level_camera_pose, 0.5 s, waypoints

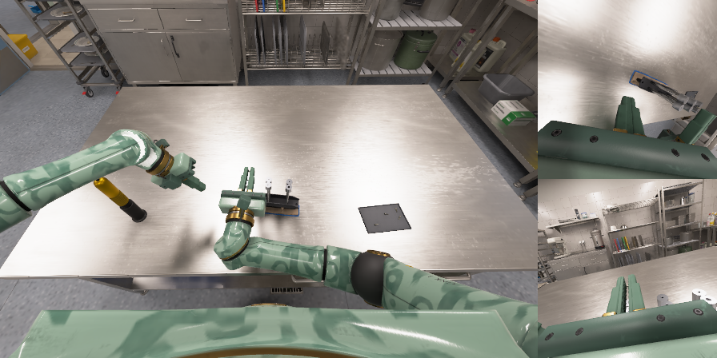R -54 472 354, 11 -4 99, 99 -3 -11, 6. L -202 529 343, 50 86 5, 86 -50 9, 0. Base. Head 0 55. Camera 1431, 0 82 57, 100 0 0
R486618338511496599599497489006 L449632336550586505586450509000 B500500500 E500500

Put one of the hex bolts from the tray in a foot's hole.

R485622339511493599599498489000
